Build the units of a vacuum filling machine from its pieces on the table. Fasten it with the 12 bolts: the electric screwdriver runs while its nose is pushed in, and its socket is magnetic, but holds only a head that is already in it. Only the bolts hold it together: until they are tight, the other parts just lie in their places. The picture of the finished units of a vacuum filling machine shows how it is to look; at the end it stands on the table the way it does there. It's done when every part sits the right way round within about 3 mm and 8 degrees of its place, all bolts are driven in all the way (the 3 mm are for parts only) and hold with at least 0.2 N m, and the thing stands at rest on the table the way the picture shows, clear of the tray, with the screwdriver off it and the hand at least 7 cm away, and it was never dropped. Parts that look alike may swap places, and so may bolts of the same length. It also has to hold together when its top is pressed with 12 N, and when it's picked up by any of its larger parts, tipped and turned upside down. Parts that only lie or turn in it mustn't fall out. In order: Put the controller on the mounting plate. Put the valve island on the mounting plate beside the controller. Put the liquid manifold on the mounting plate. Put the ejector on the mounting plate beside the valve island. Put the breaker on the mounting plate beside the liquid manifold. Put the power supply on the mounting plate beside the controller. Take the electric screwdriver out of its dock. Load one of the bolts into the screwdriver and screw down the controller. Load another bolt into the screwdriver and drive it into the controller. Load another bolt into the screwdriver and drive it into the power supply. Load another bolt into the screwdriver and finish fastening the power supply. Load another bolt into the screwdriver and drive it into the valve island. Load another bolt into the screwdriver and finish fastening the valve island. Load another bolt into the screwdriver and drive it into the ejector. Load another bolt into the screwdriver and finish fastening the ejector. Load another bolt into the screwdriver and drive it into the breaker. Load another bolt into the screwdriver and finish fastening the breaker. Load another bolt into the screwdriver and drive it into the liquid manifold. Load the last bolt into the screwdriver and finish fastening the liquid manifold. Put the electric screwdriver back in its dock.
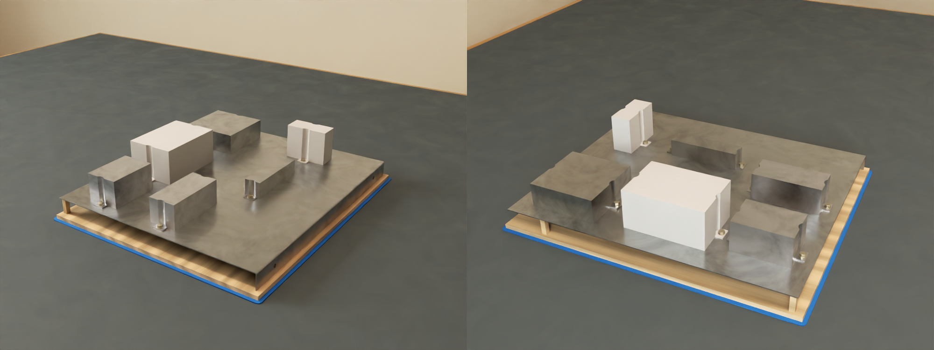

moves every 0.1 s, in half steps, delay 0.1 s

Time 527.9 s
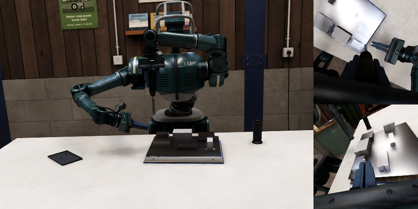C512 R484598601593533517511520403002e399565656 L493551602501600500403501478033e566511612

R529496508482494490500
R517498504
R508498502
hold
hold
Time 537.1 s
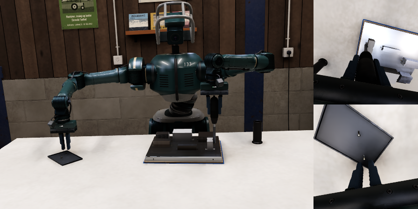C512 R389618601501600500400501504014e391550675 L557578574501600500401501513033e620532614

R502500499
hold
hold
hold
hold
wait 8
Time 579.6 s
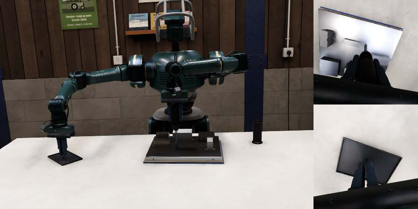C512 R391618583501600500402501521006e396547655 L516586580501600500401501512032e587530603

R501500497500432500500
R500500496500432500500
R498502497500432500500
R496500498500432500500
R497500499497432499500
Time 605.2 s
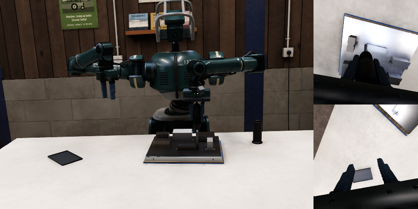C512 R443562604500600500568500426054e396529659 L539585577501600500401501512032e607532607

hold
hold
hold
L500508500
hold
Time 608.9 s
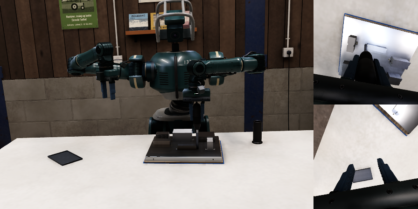C512 R443562604500600500568500426054e396529659 L539584577501600500401501512032e608532607

L503462498
L503466498
L503476501
L500486500
L500494500
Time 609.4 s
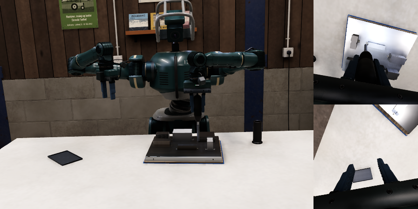C512 R443562604500600500568500426054e396529659 L540576577501600500401501512032e608528608

hold
hold
hold
hold
hold
hold
hold
L500498500
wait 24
L500496500
L500480500
L498460501
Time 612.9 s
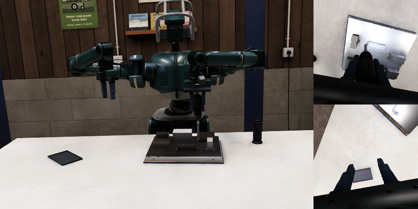C512 R443562604500600500568500426054e396529659 L540575577501600500401501512032e608528608

L498440501
L497432499
L500440500
L501460502
L501480502
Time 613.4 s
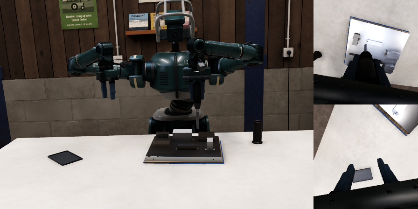C512 R443562604500600500568500426054e396529659 L539561577501600500401501512032e606522609

hold
hold
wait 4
B497503500
B492511500
B486519500
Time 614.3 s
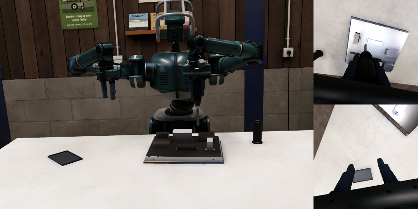C512 R443562604500600500568500426054e396529660 L540559577501600500401501512032e606521609

B482524500
B482524500
B486519500
B493510500
hold
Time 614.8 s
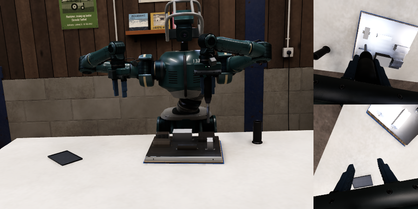C512 R456561612500600500568500426054e408529667 L553559585501600500401501512032e617521617

hold
hold
hold
hold
hold
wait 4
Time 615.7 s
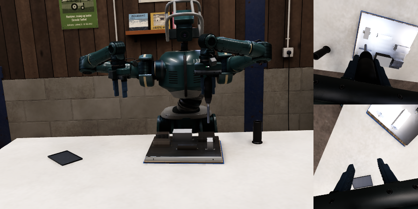C512 R455562612500600500568500426054e409529667 L552559585501600500401501512032e618521617

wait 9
L501498502
L513498506
L529498513
L556496522500498500500
L579496529500496500500
L595498533
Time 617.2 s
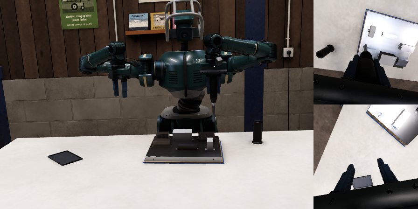C512 R455562612500600500568500426054e409529667 L561559588501600500401501512032e624521619

L600502537502496499500
L598500536
L598498533502498499500e576512561
L598498533500496500500
L599500535
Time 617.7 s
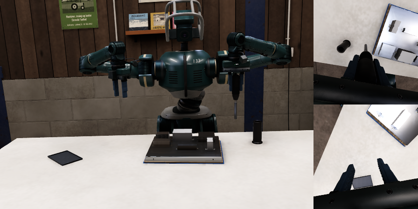C512 R455562612500600500568500426054e409529667 L587559597501600500400501509032e646525633

L595500535502498499500
L589502534502498499500
L573504528
L554508519500498500500
L531508512
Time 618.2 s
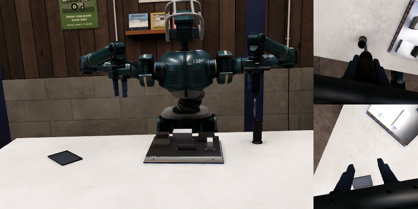C512 R455562612500600500568500426054e409529667 L608560605500600500400500507032e661532651

L511506507
hold
hold
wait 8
L500502500
L500508500
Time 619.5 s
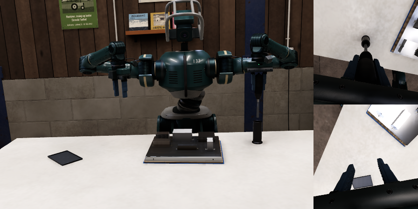C512 R455562612500600500568500426054e409529667 L612562607501600500400501506032e663534655

L500520500
L498534501
L498546501
L500550500
L500550500e506508510
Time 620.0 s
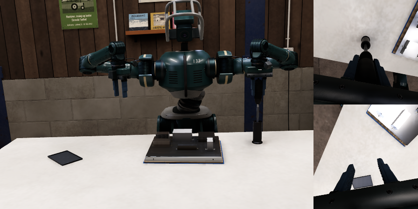C512 R455562612500600500568500426054e409529667 L612569607501600500400501506032e664536656

L499550503
L499548503
L503544501
L503534501
L503524501
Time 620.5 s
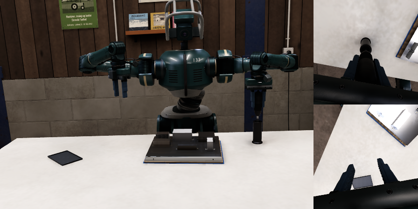C512 R455562612500600500568500426054e408528667 L612582607501600500400501506032e666539658

L500518500
L499518498
L499518498
L500514500
L498510501
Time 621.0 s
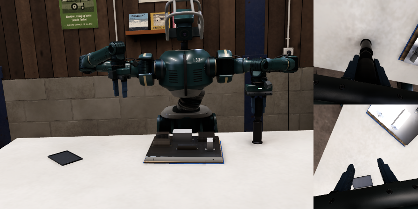C512 R455562612500600500568500426054e408528667 L612589607501600500400501506032e666540659

L498506501
hold
L501500502
hold
hold
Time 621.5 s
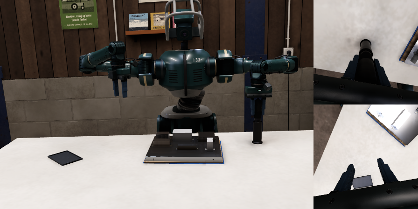C512 R455562612500600500568500426054e408528667 L612590607500600500400500506032e666541659

hold
hold
hold
L501500502502498499521
hold
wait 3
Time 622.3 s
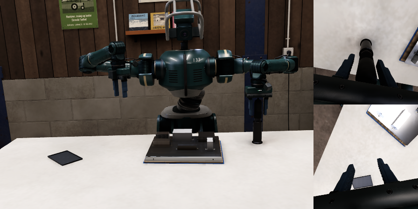C512 R455562612500600500568500426054e408528667 L612590607501600501400501505053e666541659

hold
L500498500
L500488500
L502472499
L502452499
L502436499
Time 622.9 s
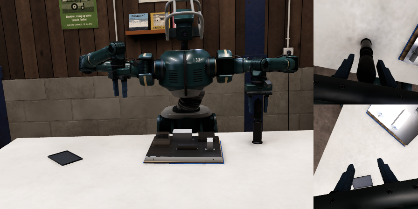C512 R455562612500600500568500426054e408528667 L612588607501600501400501505053e666540659

L503428501
L501426502
L498434501
L497444499
L498462501
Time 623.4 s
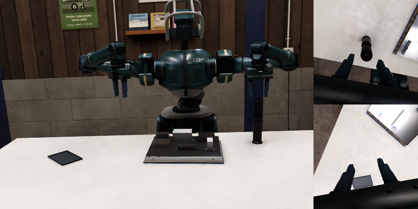C512 R455562612500600500568500426054e408528667 L612568607501600500400501505053e665536657

L500480500
L500494500
hold
hold
hold
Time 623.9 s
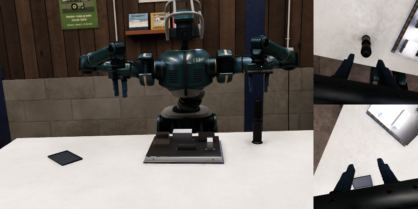C512 R455562612500600500568500426054e408528667 L612564607501600501400501505053e664535655

L500500500
hold
hold
hold
hold
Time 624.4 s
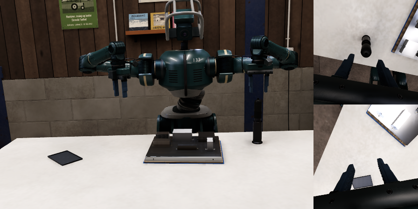C512 R455562612500600500568500426054e408528667 L612564607501600501400501505053e664535655

done
